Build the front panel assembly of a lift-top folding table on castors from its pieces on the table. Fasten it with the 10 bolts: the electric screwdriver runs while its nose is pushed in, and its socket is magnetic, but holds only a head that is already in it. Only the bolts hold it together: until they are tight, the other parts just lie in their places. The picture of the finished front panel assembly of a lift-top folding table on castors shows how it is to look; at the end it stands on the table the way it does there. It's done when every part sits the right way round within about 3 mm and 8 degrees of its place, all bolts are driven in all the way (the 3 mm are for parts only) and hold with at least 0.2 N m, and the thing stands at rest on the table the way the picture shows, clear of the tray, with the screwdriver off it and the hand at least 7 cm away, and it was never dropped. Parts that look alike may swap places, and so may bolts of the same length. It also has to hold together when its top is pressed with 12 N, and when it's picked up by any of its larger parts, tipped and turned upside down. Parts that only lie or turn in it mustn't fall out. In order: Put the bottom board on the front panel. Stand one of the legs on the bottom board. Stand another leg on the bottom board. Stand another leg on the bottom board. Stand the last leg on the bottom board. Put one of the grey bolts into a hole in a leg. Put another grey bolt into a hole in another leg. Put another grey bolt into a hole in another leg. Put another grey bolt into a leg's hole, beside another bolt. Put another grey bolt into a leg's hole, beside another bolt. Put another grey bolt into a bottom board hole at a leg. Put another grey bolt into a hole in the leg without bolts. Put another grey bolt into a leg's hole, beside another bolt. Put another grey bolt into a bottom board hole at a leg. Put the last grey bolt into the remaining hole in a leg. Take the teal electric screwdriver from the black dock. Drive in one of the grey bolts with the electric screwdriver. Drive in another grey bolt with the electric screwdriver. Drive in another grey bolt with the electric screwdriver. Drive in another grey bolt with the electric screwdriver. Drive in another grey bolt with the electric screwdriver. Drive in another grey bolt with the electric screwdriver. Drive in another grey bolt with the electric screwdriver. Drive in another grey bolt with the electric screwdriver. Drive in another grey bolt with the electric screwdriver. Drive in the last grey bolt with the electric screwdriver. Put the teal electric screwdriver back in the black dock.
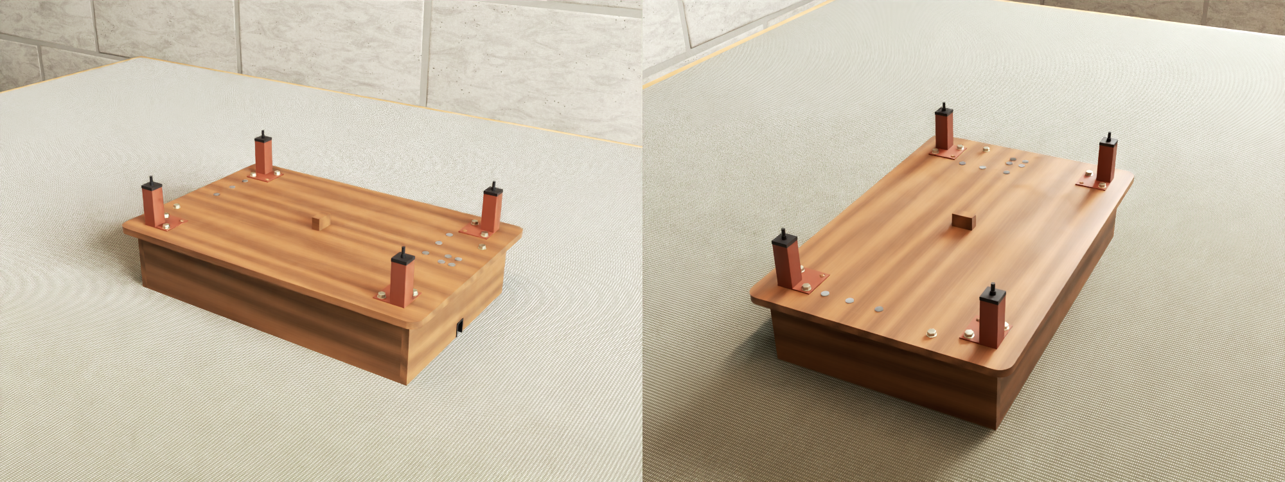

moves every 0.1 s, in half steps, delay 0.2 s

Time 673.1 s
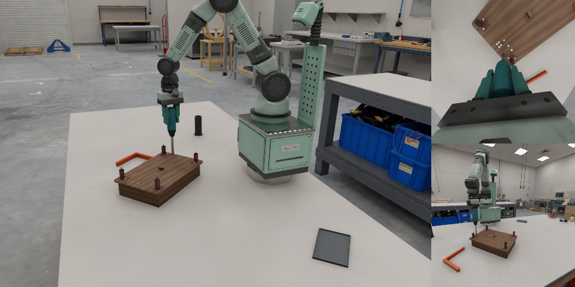C522 R455612584500600500415500448036e508492575

R494498507495500498500
R488498516488500492500
R481502526481500487500
R475506533475502483500
R474508535472502482500
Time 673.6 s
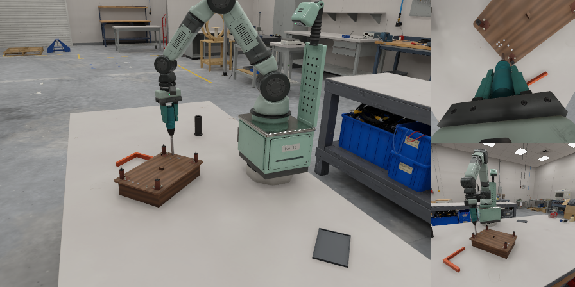C522 R453612588507599490415501448036e503494581

R474510535472500482500
R477512532476500485500
R482502523485500491500
R488478507500500500500
R498462490513500510500
